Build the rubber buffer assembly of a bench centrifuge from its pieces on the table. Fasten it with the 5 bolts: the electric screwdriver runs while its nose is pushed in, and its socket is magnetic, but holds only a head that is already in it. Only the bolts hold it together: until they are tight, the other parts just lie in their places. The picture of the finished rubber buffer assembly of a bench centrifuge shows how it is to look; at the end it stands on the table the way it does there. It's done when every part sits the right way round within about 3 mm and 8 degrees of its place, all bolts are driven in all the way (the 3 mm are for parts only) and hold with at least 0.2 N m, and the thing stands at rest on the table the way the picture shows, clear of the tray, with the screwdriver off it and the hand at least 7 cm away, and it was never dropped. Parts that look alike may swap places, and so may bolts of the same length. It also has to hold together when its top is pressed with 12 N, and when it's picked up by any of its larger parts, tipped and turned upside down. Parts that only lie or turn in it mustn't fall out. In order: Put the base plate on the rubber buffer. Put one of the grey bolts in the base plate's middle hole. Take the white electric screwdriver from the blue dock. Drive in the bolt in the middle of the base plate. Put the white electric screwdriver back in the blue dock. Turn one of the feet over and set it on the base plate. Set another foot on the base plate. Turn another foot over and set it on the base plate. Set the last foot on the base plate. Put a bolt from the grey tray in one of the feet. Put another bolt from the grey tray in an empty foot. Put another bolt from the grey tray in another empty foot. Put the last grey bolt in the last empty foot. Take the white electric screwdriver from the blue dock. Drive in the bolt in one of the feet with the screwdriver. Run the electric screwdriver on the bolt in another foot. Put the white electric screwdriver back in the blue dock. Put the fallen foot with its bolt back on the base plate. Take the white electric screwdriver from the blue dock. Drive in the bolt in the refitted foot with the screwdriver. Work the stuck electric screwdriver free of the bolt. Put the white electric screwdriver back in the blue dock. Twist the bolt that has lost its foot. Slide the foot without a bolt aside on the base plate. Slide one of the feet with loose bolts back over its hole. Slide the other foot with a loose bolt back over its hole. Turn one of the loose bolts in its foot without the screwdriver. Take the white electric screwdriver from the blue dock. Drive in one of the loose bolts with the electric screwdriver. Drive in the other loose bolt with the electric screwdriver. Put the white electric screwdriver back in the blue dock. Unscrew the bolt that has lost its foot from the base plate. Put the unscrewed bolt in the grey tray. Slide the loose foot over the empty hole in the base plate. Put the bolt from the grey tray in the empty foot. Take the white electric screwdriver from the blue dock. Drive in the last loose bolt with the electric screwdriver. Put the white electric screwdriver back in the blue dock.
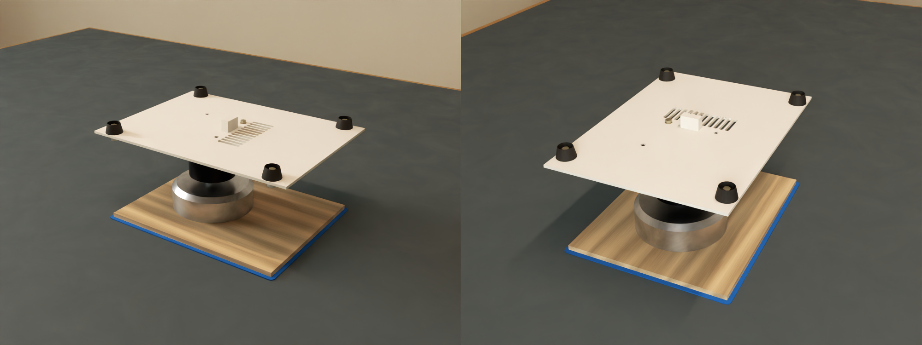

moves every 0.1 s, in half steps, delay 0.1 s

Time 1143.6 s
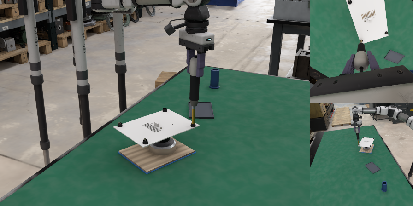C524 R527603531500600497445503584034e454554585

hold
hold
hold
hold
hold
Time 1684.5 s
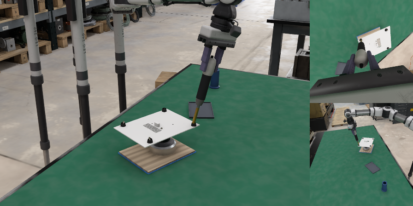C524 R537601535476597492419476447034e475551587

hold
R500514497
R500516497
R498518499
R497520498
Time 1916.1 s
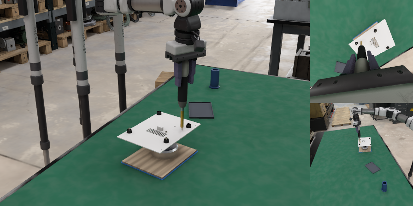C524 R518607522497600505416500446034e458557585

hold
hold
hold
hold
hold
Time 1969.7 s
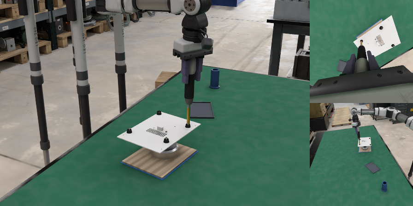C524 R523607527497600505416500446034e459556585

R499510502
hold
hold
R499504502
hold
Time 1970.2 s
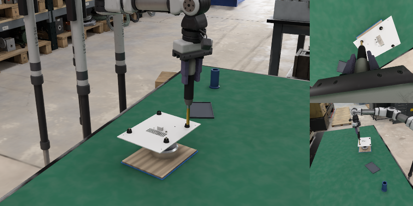C524 R523607527496600504416499446034e458556585

R503498502
R500496500
R500496500
hold
R499496502
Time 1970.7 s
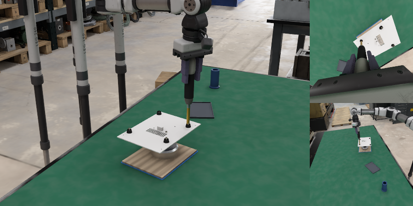C524 R523607527497600505416500446034e458556585

hold
hold
hold
hold
hold
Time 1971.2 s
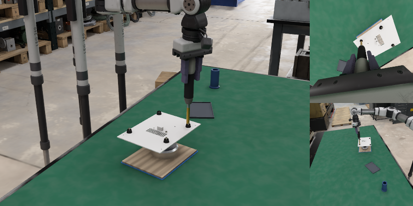C524 R523606527497600505416500446034e458556585

hold
hold
hold
hold
R500498500
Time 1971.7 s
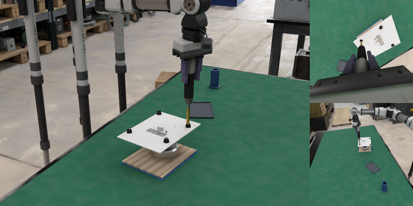C524 R523606527497600505416500446034e458556585

hold
hold
hold
hold
hold
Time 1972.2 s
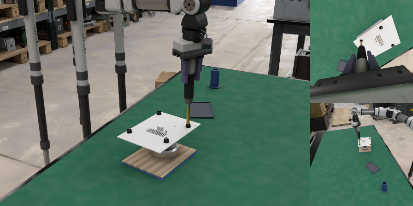C524 R523606527497600505416500446034e458556585

hold
hold
hold
hold
hold
R500500500
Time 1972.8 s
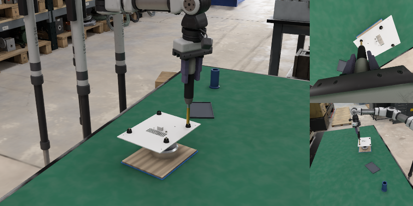C524 R523606527497600505416500446034e458556585

R501504498
R503506500
R503508500
R503512500
R501512498
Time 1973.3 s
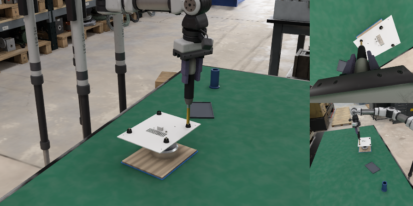C524 R523607527496600505416500446034e459556585

hold
hold
hold
hold
R503506502
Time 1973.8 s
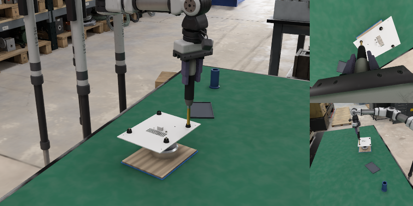C524 R523607527496600505416499446034e459556585

R500502500
R496498502
R499496502
hold
R502498501
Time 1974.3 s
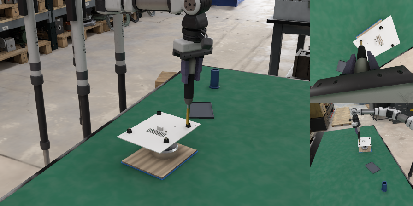C524 R523607527496600505416500446034e459556585

hold
hold
hold
hold
hold
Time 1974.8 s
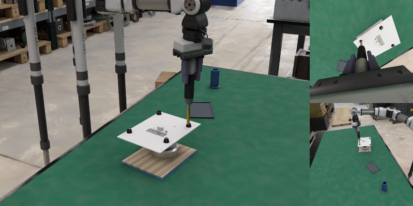C524 R523607527497600505416500446034e458556585

hold
hold
hold
hold
hold
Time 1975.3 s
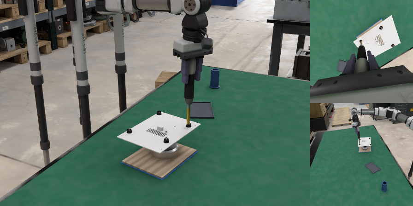C524 R523607527497600505416500446034e458556585

hold
hold
hold
hold
hold
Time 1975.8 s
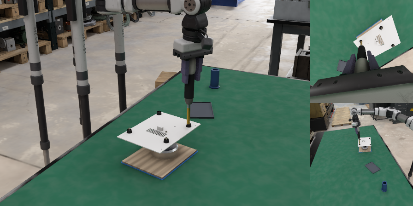C524 R523607527497600505416500446034e458556585

hold
hold
hold
hold
hold
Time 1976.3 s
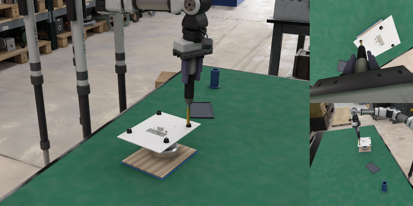C524 R523607527497600505416500446034e458556585

hold
R500502500
R500504500
R500508500
R500510500
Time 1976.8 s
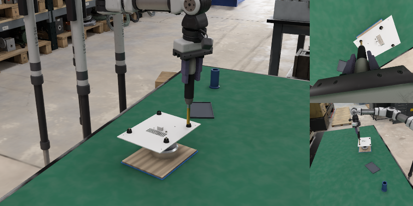C524 R523607527497600505416500446034e459556585

R500512500
hold
R500510500
hold
R498506499
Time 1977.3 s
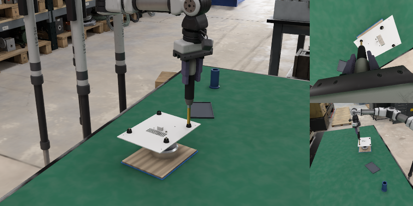C524 R524607527498600505416501446034e458557585

R496500499
R499498502
R500496500
hold
R498496499
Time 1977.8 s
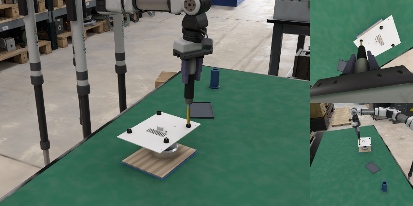C524 R523607527497600505416500446034e458556585

R500496500
hold
hold
hold
hold
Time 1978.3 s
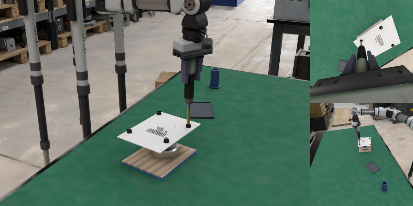C524 R523606527497600505416500446034e458556585

R500498500
hold
hold
hold
hold
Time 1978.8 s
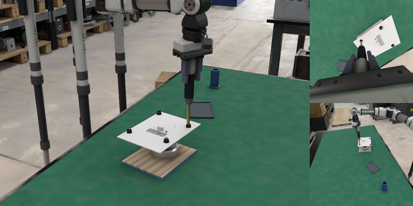C524 R523606527497600505416500446034e458556585

hold
hold
hold
hold
hold
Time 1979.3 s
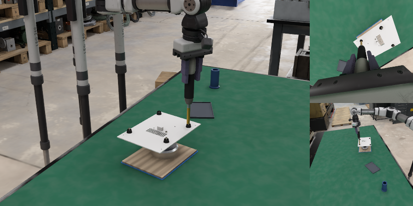C524 R523607527497600505416500446034e458556585

hold
hold
hold
hold
hold
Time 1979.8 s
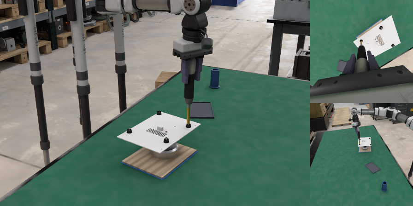C524 R523607527497600505416500446034e458556585

hold
hold
hold
hold
hold
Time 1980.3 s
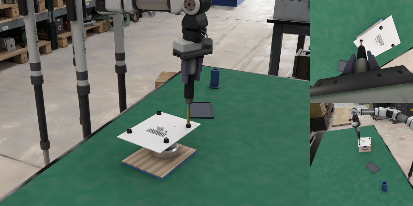C524 R523607527497600505416500446034e458556585

hold
hold
hold
hold
hold
